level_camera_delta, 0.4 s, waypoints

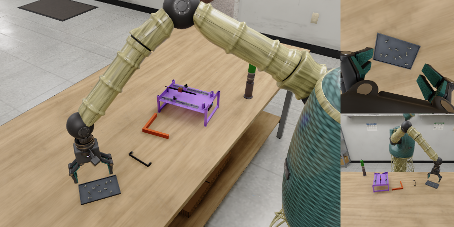R -307 862 774, 0 100 0, -95 0 -32, 112. Base. Camera 946, -2 61 79, 100 3 0

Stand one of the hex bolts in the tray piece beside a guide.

R501501500499503500494 B500500500
